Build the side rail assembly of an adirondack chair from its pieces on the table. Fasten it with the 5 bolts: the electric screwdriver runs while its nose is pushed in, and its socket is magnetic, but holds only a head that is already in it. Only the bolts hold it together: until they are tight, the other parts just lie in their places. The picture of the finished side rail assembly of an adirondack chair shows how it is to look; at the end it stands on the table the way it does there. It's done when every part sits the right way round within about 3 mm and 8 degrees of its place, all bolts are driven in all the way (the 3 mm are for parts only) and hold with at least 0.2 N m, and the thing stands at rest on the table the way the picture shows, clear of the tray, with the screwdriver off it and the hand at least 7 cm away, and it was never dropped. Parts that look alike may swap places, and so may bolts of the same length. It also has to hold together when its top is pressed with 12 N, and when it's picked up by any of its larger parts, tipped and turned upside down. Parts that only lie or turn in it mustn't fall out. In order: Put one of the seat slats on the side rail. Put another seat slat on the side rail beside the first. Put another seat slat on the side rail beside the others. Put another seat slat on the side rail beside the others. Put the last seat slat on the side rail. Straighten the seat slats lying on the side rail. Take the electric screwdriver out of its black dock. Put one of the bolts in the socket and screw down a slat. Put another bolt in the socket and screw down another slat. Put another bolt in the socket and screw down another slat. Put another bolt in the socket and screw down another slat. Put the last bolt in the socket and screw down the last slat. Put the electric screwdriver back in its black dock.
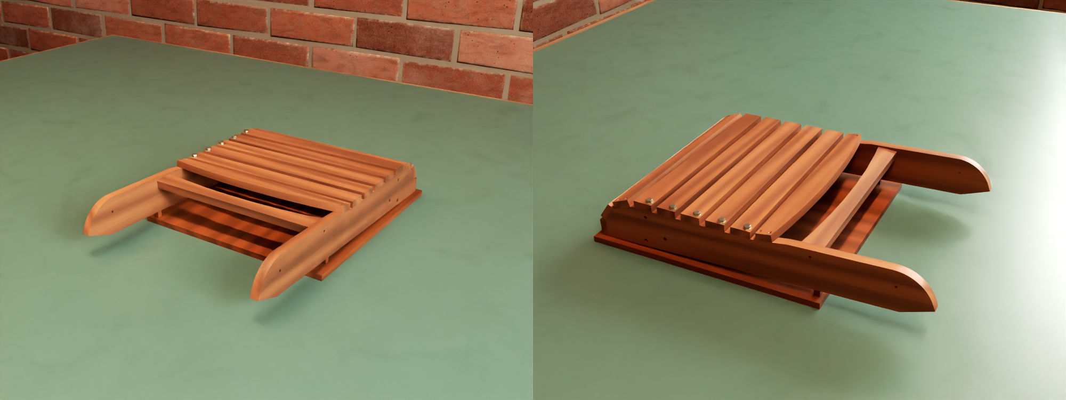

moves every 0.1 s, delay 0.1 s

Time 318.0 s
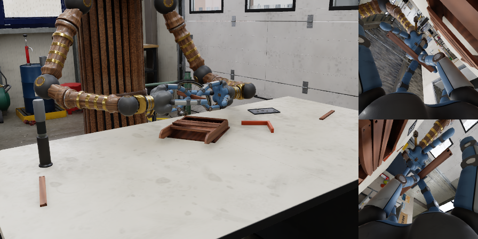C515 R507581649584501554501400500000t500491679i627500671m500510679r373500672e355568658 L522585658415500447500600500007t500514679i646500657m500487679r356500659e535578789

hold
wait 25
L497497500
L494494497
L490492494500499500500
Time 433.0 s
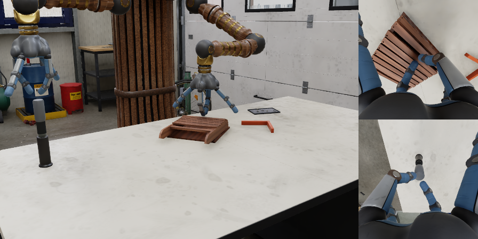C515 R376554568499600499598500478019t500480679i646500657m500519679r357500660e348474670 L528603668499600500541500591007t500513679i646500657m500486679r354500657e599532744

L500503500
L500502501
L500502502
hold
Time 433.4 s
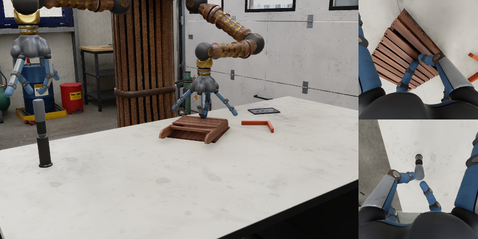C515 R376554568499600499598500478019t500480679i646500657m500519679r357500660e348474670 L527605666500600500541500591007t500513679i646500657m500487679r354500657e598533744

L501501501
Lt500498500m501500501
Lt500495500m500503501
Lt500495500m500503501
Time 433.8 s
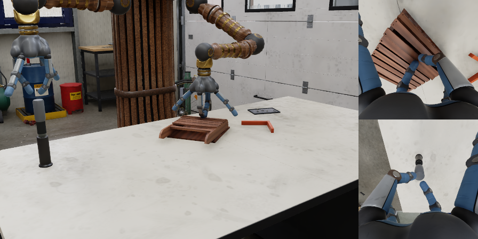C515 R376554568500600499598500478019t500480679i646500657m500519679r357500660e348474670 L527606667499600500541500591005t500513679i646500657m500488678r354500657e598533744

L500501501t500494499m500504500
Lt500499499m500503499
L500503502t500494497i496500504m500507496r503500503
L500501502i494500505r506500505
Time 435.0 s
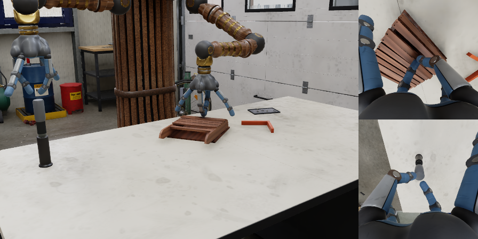C515 R376554568500600499598500478019t500480679i646500657m500519679r357500660e348474670 L527603667500600500541501591000t500507678i629500670m500492678r369500669e599532744

L500499501
Lr502500501
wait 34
Lt500497498i502500499m500504497r498500499
Lt500501499i509500494m500501499r491500494
Lt500505500i516500489m500496500r485500490
Lt500506501i516500488m500495501r485500489
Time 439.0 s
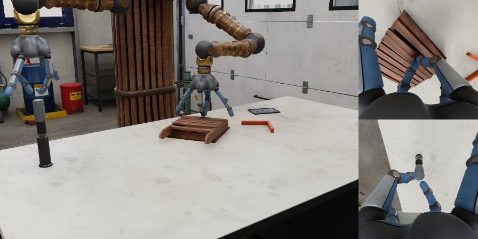C515 R376554568499600499598500478019t500480679i646500657m500519679r357500660e348474670 L527603667500600500541500591000t500508678i629500670m500492678r371500670e599532744

Li511500491r489500491
hold
Li504500497
hold
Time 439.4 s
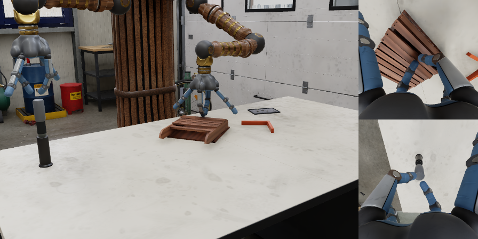C515 R376554568499600499598500478019t500480679i646500657m500519679r357500660e348474670 L527603667500600500541500591006t500513679i643500660m500487679r355500658e599532744

Li502500498
hold
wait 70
L501497503
L502493505
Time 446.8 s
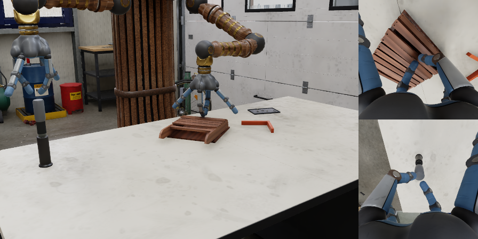C515 R376554568499600499598500478019t500480679i646500657m500519679r357500660e348474670 L527603667500600500541500591007t500513679i646500657m500487679r354500657e599532744

L503491508
L504493511
L503495511
hold
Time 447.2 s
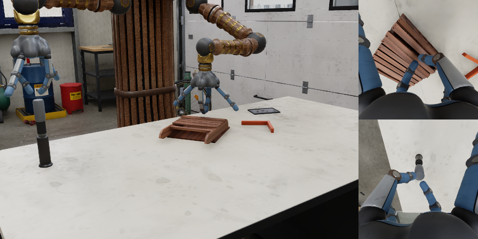C515 R376554568500600499598500478019t500480679i646500657m500519679r357500660e348474670 L529600670500600499541501591007t500513679i646500657m500487679r354500657e601532746

L501499502
hold
hold
hold
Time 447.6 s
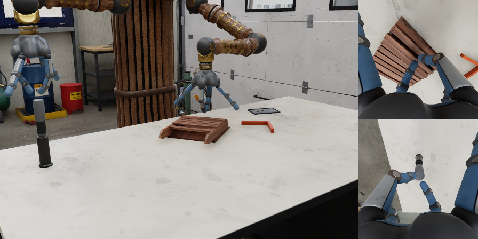C515 R376554568500600499598500478019t500480679i646500657m500519679r357500660e348474670 L529600671499600500541501591007t500513679i646500657m500487679r354500657e602532747

L500499502
hold
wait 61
L498503498
L496507493
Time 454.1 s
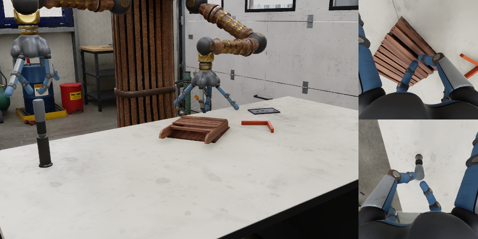C515 R376554568499600499598500478019t500480679i646500657m500519679r357500660e348474670 L529600671500600500541500591007t500513679i646500657m500487679r354500657e602532747

L494509490500500499500
L495509490
L496507494499501500500
L499504498
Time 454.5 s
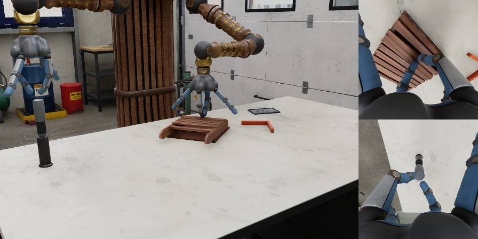C515 R376554568499600499598500478019t500480679i646500657m500519679r357500660e348474670 L527604667500600500541500591007t500513679i646500657m500487679r354500657e598533743

L501503501
L501503502
hold
hold
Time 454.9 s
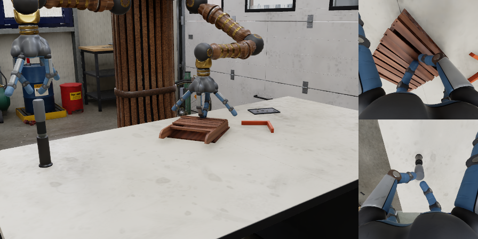C515 R376554568499600499598500478019t500480679i646500657m500519679r357500660e348474670 L527606666500600499542500591006t500513679i646500657m500488678r354500657e597534744

Lt500496500
L501501501t500494500
Le499497496
Lt500498499m500502499
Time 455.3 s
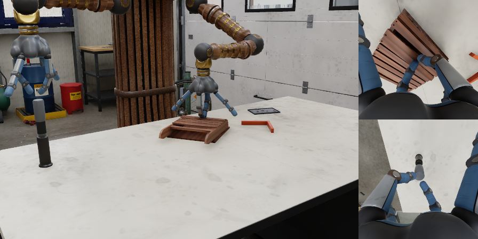C515 R376554568500600499598500478019t500480679i646500657m500519679r357500660e348474670 L527606666500600500542500591002t500509679i646500657m500488678r354500657e597534744

Lt500497497i495500505m500507497r504500504
L500499501i493500506r506500505
L500497501i492500506r508500506
L499496501i493500506r508500506
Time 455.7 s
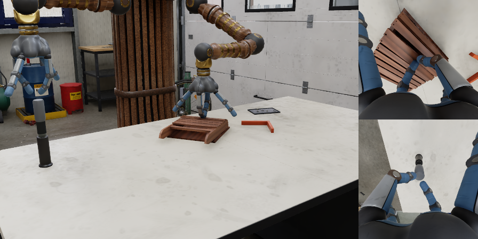C515 R376554568500600499598500478019t500480679i646500657m500519679r357500660e348474670 L527606666500600499542500591000t500508678i641500662m500490678r359500661e598533743

L499494501i492500506r508500506
L501495503i492500505r507500505
L503496504500499500500i498500501r507500505
L503496504r506500504
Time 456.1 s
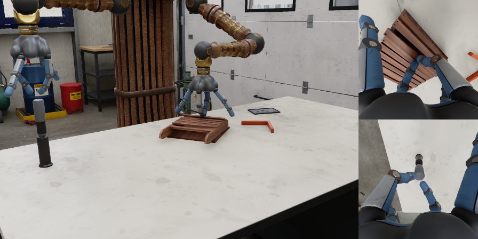C515 R376554568500600499598500478019t500480679i646500657m500519679r357500660e348474670 L527604667500600499542500591000t500508678i628500671m500490678r368500668e598532743

Lr505500503
L501498502
hold
hold
hold
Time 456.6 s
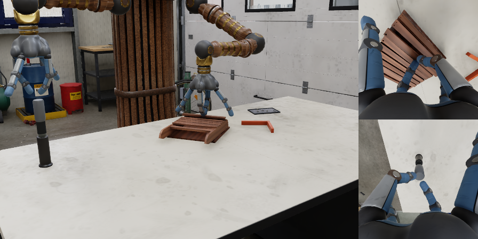C515 R376554568499600499598500478019t500480679i646500657m500519679r357500660e348474670 L527603667500600500541500591000t500508678i629500671m500490678r374500672e599532744

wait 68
L501501501500499501500
L501503501
L501504502500500501500
L501504501
L500503501
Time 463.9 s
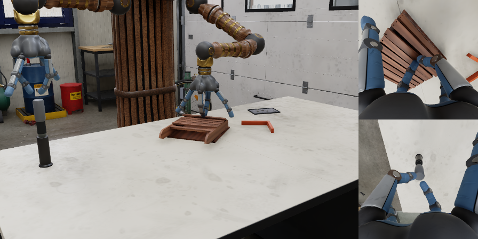C515 R376554568499600499598500478019t500480679i646500657m500519679r357500660e348474670 L528605667499600500540500591000t500508678i629500671m500490678r374500672e599533745

L499502501
L500502501
L500501501i503500498
Lt500498499m500503498r496500497
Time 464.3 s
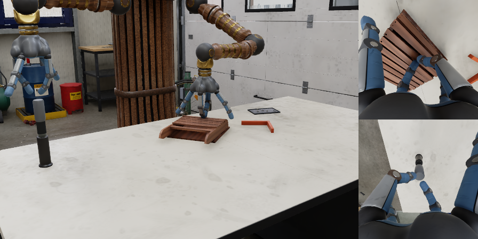C515 R376554568500600499598500478019t500480679i646500657m500519679r357500660e348474670 L528606667499600500541501591000t500508678i629500671m500490678r374500672e598534745

Lt500502500i513500490m500500499r487500492
Lt500505501i511500492m500497501r482500487
Lt500505501i509500493
Lt500505501i505500496r494500494
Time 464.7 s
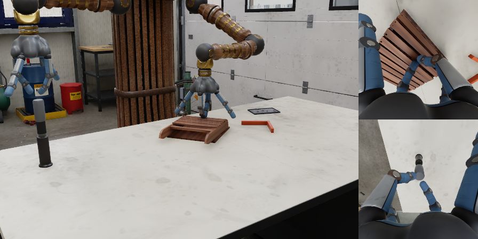C515 R376554568499600499598500478019t500480679i646500657m500519679r357500660e348474670 L527606667499600500541501591001t500510678i636500666m500489677r361500663e598534745

Lt500504501i505500496m500498501r497500497
Lm500498501r497500497
Lt500502501i505500496r497500497
L500496502i505500495m500497501r497500497
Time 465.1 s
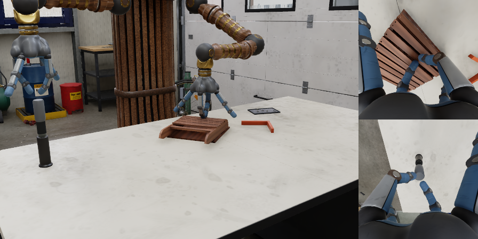C515 R376554568500600499598500478019t500480679i646500657m500519679r357500660e348474670 L527606667499600500541501591006t500514678i641500662m500488678r361500663e598534745

L500493502
L500494502t500499500i504500496m500499500
Li503500497m500501500
Li503500497
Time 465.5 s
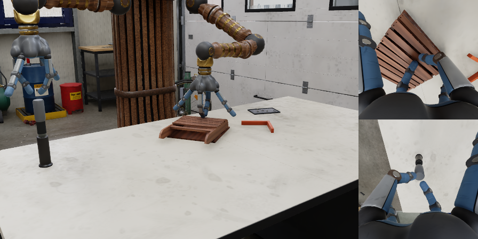C515 R376554568500600499598500478019t500480679i646500657m500519679r357500660e348474670 L527604667499600500540501591010t500515679i642500661m500486679r363500665e599534745

Lt500499500
Li503500497r494500495
Li503500497
Li503500497
Li503500497r495500496
